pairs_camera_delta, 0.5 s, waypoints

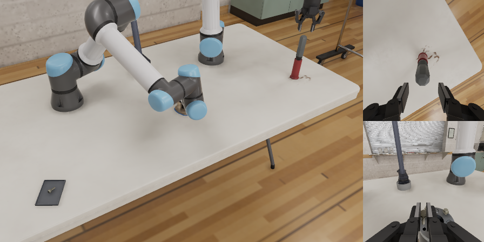R 1 -164 1545, -20 -45 87, 98 -10 17, 9. L 608 -457 1752, -1 79 61, 100 6 -6, 50. Camera 985, 1 -79 -61

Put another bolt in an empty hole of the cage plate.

R: position x=+0 y=+6 z=+4 rotation rx=+0.0 ry=+0.3 rz=+0.0 grip=-9 | L: position x=+0 y=+0 z=+0 rotation rx=-0.1 ry=+0.0 rz=+0.0
